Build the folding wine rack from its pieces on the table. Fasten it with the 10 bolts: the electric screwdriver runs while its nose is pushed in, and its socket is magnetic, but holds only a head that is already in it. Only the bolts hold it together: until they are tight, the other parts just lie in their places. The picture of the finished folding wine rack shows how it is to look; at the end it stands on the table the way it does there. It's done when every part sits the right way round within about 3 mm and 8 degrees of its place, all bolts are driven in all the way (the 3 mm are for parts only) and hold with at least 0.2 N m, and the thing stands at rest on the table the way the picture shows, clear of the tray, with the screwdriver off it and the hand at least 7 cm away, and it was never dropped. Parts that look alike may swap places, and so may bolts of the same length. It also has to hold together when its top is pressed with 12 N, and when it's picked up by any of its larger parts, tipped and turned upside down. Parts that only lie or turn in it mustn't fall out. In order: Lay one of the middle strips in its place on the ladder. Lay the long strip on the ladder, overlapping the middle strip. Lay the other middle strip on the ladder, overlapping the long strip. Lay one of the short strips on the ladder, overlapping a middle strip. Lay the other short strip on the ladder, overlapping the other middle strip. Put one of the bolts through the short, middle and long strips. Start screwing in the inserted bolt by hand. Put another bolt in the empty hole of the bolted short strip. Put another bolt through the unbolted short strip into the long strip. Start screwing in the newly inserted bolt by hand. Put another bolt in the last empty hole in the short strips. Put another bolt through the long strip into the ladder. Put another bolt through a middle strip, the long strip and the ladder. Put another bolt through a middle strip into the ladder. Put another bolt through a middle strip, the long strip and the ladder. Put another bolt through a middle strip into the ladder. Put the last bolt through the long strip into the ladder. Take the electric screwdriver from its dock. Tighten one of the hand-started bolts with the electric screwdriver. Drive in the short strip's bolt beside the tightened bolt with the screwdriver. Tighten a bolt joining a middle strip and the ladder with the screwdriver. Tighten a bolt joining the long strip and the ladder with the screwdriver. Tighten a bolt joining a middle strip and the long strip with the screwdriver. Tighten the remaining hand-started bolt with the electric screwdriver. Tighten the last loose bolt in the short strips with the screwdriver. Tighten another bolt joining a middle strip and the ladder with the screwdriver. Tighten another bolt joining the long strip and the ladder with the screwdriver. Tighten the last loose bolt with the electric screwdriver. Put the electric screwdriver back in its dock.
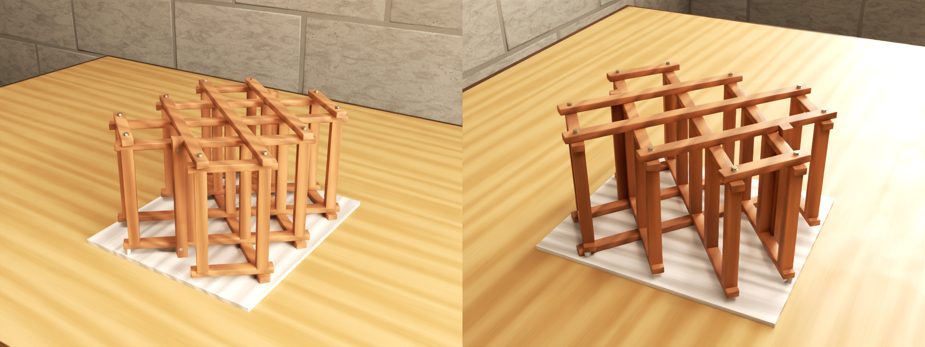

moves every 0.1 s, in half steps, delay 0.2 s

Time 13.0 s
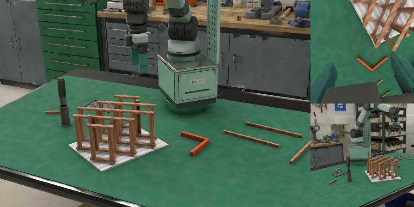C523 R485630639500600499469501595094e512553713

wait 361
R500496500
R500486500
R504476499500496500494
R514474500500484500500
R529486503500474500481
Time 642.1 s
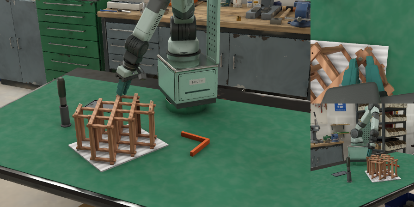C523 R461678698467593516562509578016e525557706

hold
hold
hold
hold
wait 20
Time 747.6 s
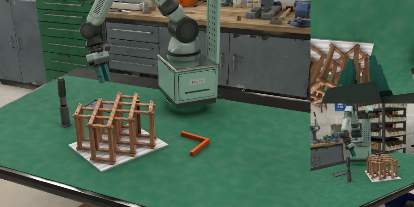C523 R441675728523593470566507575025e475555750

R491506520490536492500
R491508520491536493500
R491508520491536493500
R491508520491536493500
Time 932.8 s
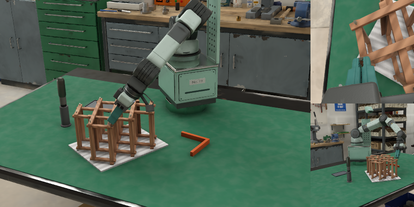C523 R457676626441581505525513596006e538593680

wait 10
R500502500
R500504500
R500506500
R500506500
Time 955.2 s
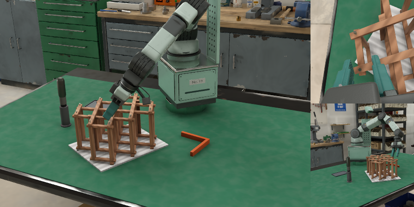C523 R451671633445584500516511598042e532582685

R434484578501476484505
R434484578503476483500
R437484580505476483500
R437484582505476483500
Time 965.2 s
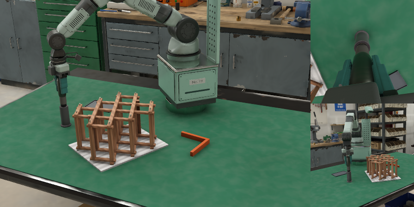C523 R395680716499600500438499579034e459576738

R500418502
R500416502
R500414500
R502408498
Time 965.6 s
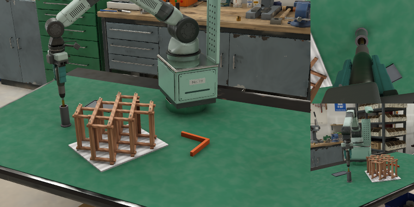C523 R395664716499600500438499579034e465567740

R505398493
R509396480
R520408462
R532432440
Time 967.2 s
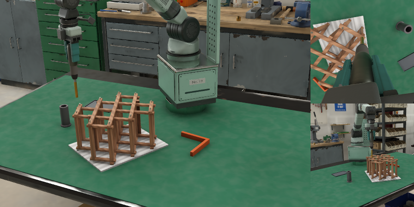C523 R420631670499600500438500579034e481561723

hold
hold
hold
hold
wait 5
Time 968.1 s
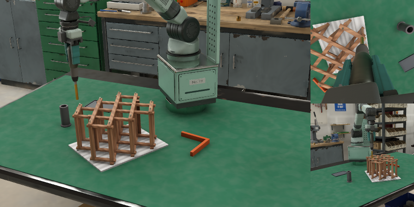C523 R420633670499600500438500579034e481561723

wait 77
R502498500
R504502501
R507508503
R509514505498500502500
R511516504
R509514505
R505510503
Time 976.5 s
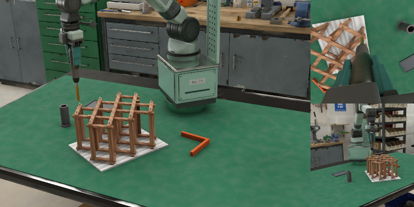C523 R422635671498600499438500579034e483560724

hold
hold
hold
hold
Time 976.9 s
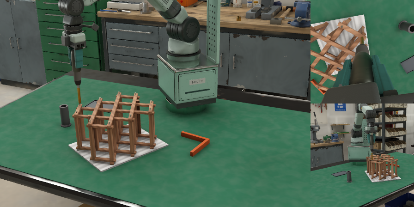C523 R422637672498600499438500579034e483559724

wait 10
R498498500
R496498501500500498500
hold
hold
hold
hold
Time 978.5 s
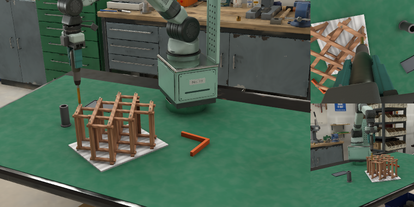C523 R422637672499600499438500579034e482560724

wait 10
R500502500
R500506500
R500508500
R500508500
R500510500
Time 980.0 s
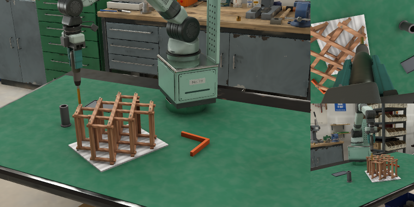C523 R422638672499600499438500579034e482560724

R500512500
hold
R500508500
R500508500
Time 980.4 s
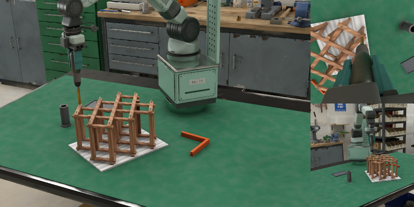C523 R422639672499600499438500579034e482560724

hold
hold
R500508500
hold
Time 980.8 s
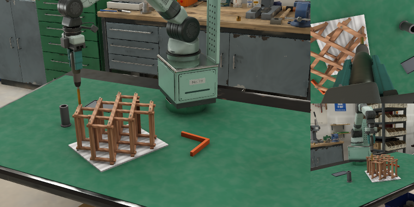C523 R422639672499600499438500579034e482560724

hold
R500508500
hold
hold
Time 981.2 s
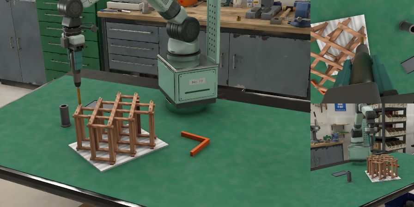C523 R422639672499600499438500579034e482560724

R500508500
hold
R500508500
hold
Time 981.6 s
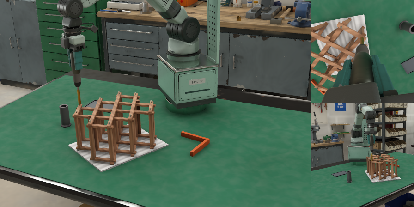C523 R422639672499600499438500579034e482560724

R500508500
hold
R500508500
hold
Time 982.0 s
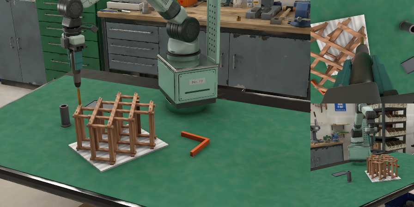C523 R422639672499600499438500579034e482560724

R500508500
hold
R500508500
hold
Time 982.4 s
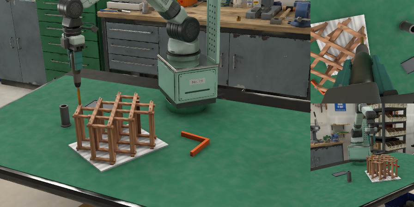C523 R422639672499600499438500579034e482560724

R500508500
hold
R500508500
hold
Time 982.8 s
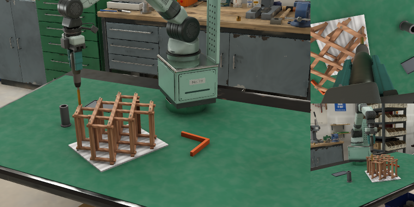C523 R422639672499600499438500579034e482560724

R500508500
hold
R500510500
hold
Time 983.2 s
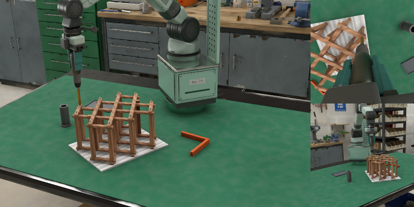C523 R422639672499600499438500579034e482560724

hold
hold
hold
hold
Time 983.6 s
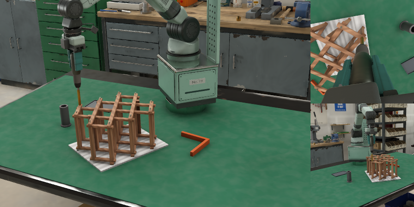C523 R422640672499600499438500579034e482561724

hold
hold
R500508500
hold
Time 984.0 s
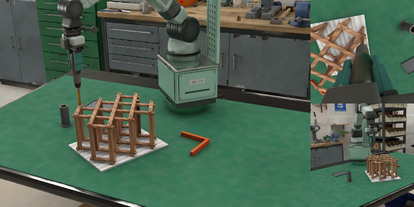C523 R422640672499600499438500579034e482561724

hold
R500510500
hold
hold
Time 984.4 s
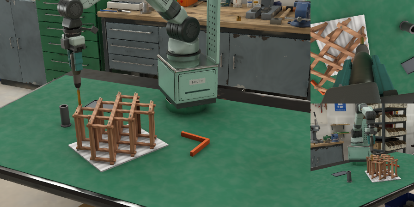C523 R422640672499600499438500579034e482561724

hold
hold
hold
hold
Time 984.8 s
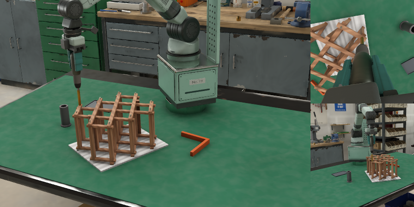C523 R422640672499600499438500579034e482561724

hold
hold
hold
R500508500
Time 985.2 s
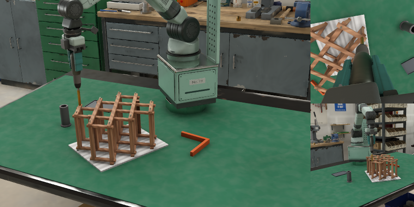C523 R422640672499600499438500579034e482561724

hold
Re490502512
hold
hold
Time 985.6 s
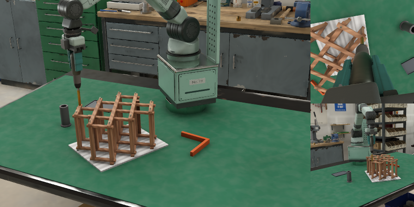C523 R422640671499600499438500579034e481561724

R500500500
R500490500
R501472496
R500450488
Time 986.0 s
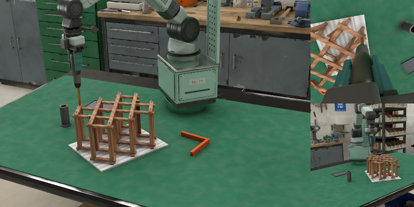C523 R422640672499600499438500579034e480561725

R495454458
R490480429
R492498416
R492502428
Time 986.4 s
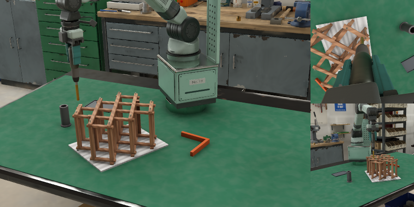C523 R421632663499600499438500579034e479565720

R495506450500500500500
R495512472
hold
R500502498
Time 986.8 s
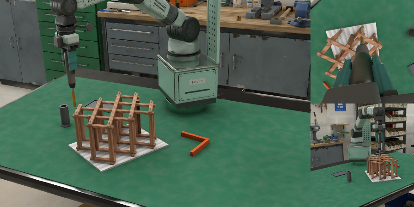C523 R420634652499600499439500579034e476575712

R500498500
hold
hold
hold
hold
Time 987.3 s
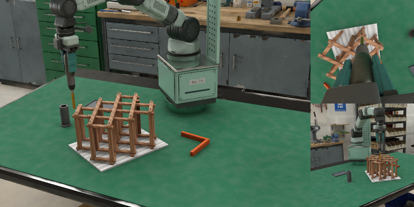C523 R420634652499600499439500579034e476576712

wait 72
R505502503
R509508507498500502500
R510510508
R507510507
R503506504
hold
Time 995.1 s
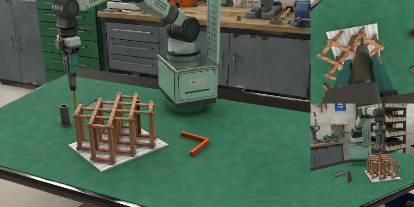C523 R421636653498600498438500579034e477572713

hold
hold
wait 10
R500502500
R500504500
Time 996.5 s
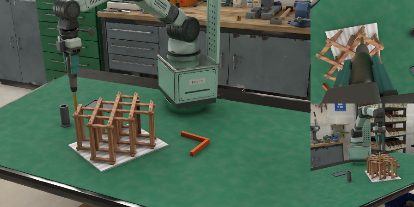C523 R421637654498600499439500579034e478572714

R500506500
R500508500
R500508500
R500508500
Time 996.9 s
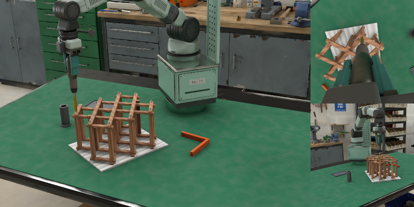C523 R421638654498600499439500579034e477572714

R500510500
hold
hold
hold
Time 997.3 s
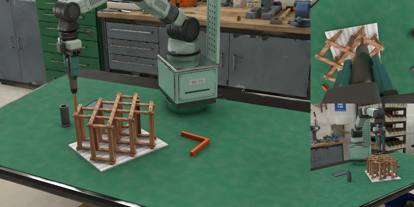C523 R421639653498600499439500579034e477572713

hold
R500508500
R502508500
hold
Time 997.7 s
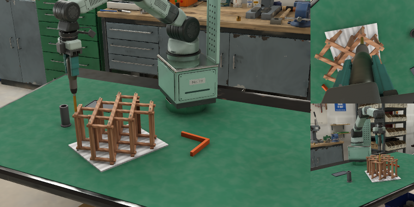C523 R421639654498600499439500579034e477572713

hold
R500508500
hold
hold
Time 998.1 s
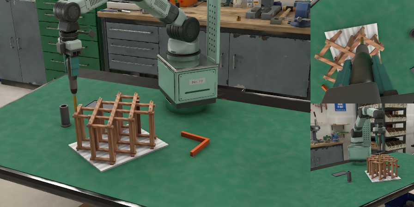C523 R421639654498600499439500579034e478572713

R500508500
hold
hold
hold
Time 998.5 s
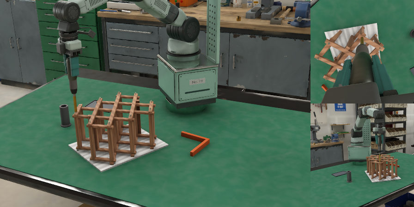C523 R421639654498600499439500579034e477572713

R500508500
hold
hold
hold
